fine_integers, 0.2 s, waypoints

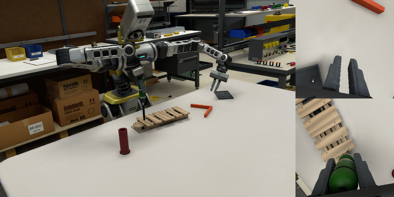R 372 -188 985, 11 24 -97, 91 -42 0, 31. L 351 388 828, -5 -51 -86, -87 -40 28, 14. Base. Camera 1396 -961 1398, -74 58 -34, 63 77 -7
37206,-18838,98520,-25094,-16094,-3349,3112,35093,38802,82753,22676,-13543,3074,1377,0,0,0

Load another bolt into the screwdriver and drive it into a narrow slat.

37207,-18841,98620,-25071,-16093,-3350,2112,35527,41317,82525,24434,-12977,2467,1377,13,-3,0
